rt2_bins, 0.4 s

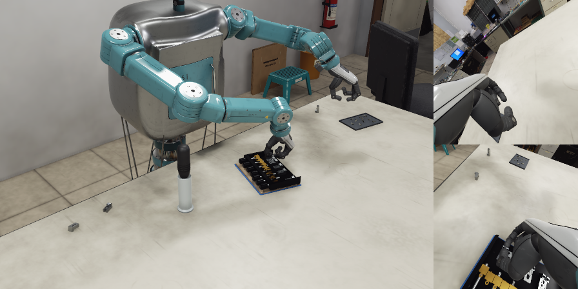R 437 103 19, -40 -26 -88, 31 86 -40, 0, tips 18 37 106, 19 57 107, 7 45 63. L 501 401 161, 0 0 -100, -77 -64 1, 7, tips 18 -32 106, 18 -63 108, 6 -44 75. Base. Camera 1329 -959 823, -65 59 -48, 67 74 0

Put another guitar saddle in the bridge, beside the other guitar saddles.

0 128 128 127 155 119 128 253 129 126 129 127 130 129 128 128 128 128 128 128 128 128 128 237 128 128 128 128 128 128 128 128 128 128 128 128
